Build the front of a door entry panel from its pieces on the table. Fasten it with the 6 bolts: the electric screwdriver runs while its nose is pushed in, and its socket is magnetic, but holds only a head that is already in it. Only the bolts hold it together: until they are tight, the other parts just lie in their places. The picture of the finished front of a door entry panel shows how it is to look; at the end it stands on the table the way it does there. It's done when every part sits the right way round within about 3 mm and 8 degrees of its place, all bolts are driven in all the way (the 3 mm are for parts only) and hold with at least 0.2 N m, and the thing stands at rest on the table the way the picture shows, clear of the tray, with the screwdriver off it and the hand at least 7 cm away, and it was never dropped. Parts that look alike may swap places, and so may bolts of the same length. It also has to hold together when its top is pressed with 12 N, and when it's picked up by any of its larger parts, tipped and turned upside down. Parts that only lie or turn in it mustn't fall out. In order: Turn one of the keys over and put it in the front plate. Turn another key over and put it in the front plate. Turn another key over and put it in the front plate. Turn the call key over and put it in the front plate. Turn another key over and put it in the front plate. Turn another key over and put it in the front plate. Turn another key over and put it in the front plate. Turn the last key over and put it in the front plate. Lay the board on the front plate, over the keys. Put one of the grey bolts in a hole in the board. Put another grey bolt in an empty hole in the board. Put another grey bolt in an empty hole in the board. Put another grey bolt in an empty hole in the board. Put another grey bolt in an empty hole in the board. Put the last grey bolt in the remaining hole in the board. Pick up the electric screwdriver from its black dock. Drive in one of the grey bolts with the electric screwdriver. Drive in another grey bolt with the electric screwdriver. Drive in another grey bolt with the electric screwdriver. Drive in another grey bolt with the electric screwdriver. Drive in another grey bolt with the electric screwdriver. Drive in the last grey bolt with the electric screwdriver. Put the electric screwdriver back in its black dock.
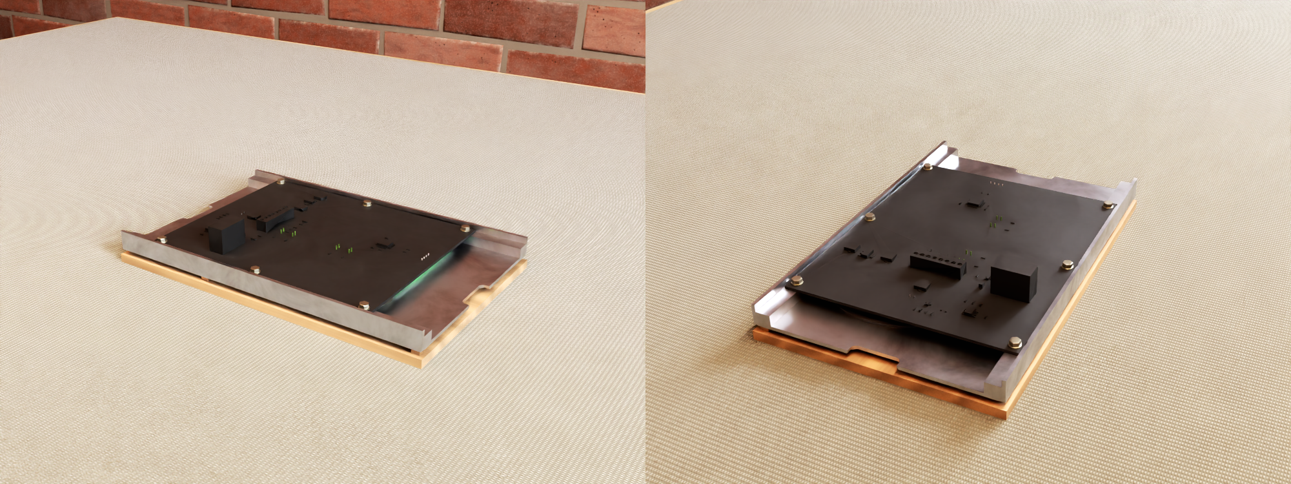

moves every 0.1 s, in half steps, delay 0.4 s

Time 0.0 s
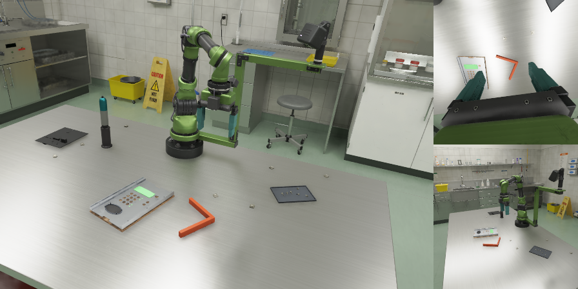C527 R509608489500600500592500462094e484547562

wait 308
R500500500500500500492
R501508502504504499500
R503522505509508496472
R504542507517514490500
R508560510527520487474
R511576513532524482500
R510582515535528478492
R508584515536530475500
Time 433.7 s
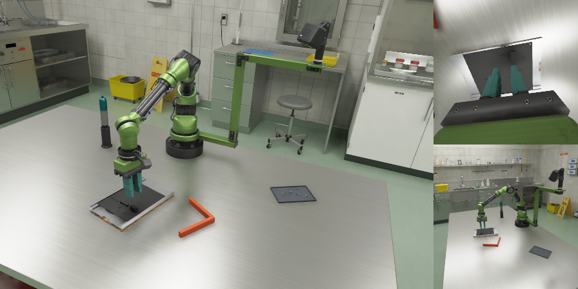C527 R450657472505600497444500417024e483563533

R596484522501494498500
R598486521499496496500
R598488521499496496500e500480539
R598490523499496498500e485480533
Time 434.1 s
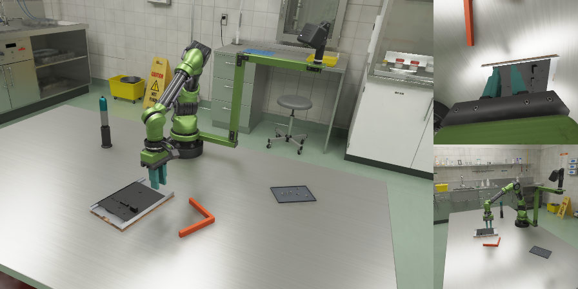C527 R471652477507600496447500415024e492557543

R595490524499496498500e486484529
R598492523499494496500e490488520
R598494521e497494512
R598496521499496498500e502498507
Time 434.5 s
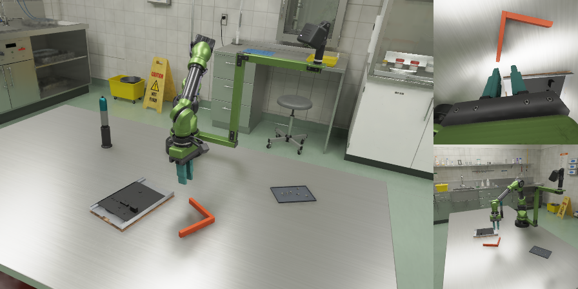C527 R492649482509600495450500413024e493553551

R598498521499494498500
R598500521499494496500e511504497
R599502523499496496500e508506492
R598504523499496498500e513508489
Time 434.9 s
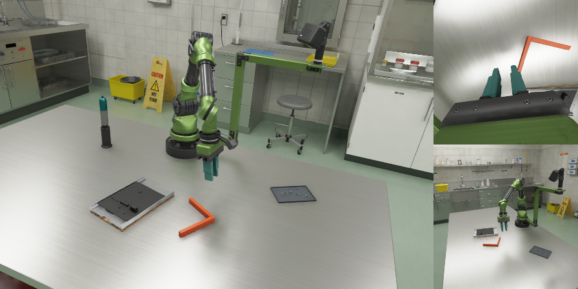C527 R514648487511599495453500412024e492551555

R598506523499494498500e519512484
R598508523499496496500e520514481
R597510524499496496500e521518477
R597512524499494498500e526522474
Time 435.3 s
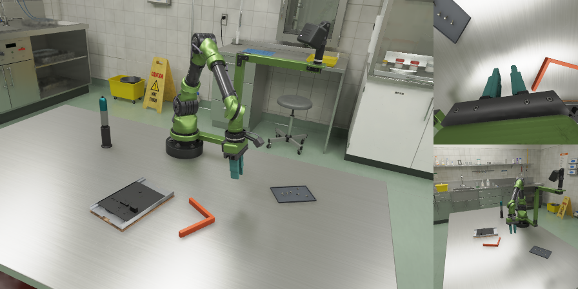C527 R535648492513599494457500410024e495552554

R598514523499494498500e530526473
R596518522499496496500e535530470
R594524521499496496500e537536471
R594528521499496498500e538542467
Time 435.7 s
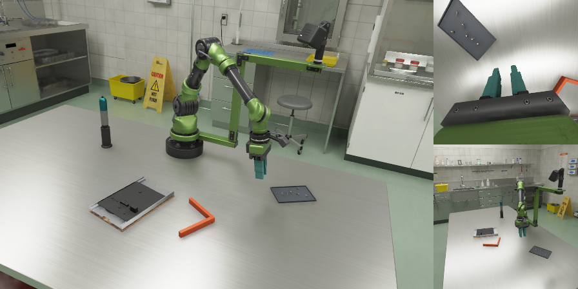C527 R557651497515599494460500408024e500556549

R594530521499496498500e542548468
R585534517499496496500e541550470
R570538515499496496500e537550473
R551538510e527544476
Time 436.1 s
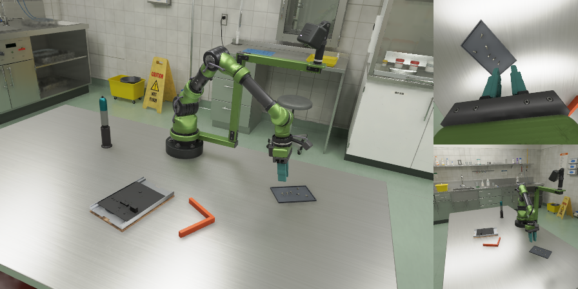C527 R578656502517598494463501407024e509564542

R528538504
R512534501
R504526501
R500514500
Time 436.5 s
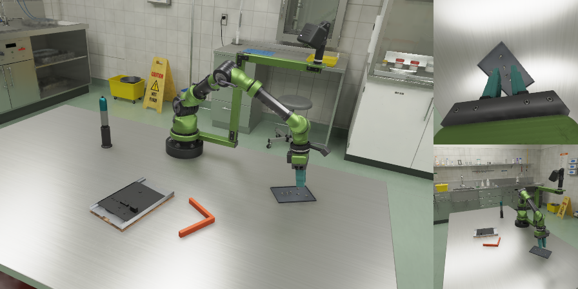C527 R593664505518598494465501406024e517575536

hold
hold
R500500500
hold
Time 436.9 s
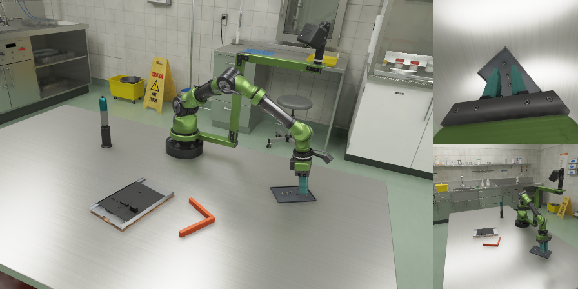C527 R595669505519598494466501406024e519578535

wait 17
R500500500500498500495
R498506499
R498512501500500500494
R498516501
R498518501500500500495
R498518501
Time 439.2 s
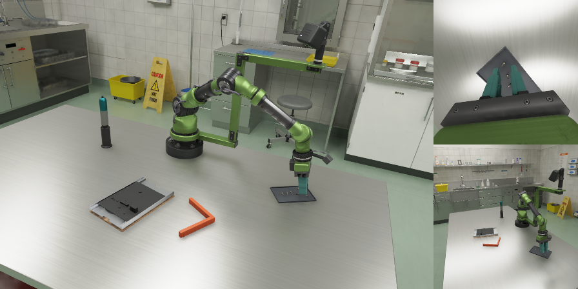C527 R595669505519598494466501406024e519579534

R498514499
R500508500
R500504500
hold
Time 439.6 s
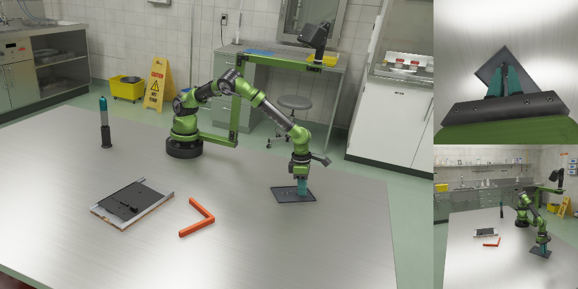C527 R594673505519598494466501406013e520580534

hold
hold
hold
hold
hold
hold
hold
hold
hold
hold
hold
hold
hold
hold
hold
R500502500
R500500500
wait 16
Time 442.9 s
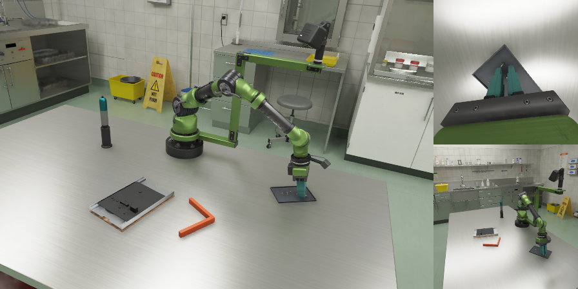C527 R594674505519598494466501406013e520580534

hold
hold
hold
R499502498
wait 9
R500502500498500499495
hold
hold
hold
R499502502502498501497
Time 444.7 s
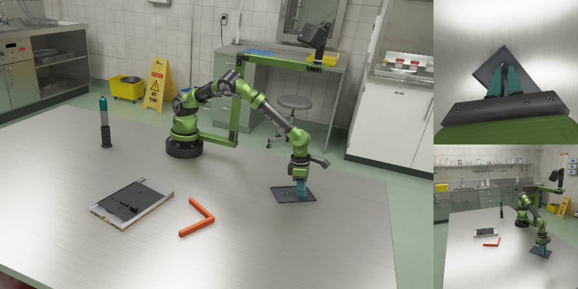C527 R594674505519598494466501406013e520580534

hold
hold
hold
hold
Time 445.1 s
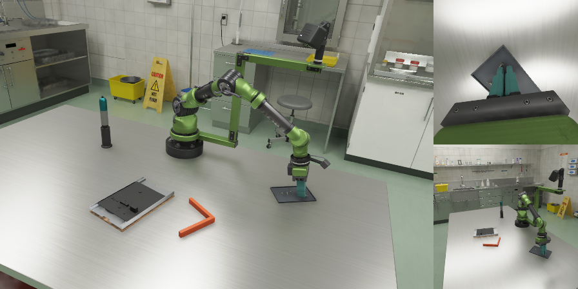C527 R594674505519598494467500406006e520580534

hold
hold
hold
hold
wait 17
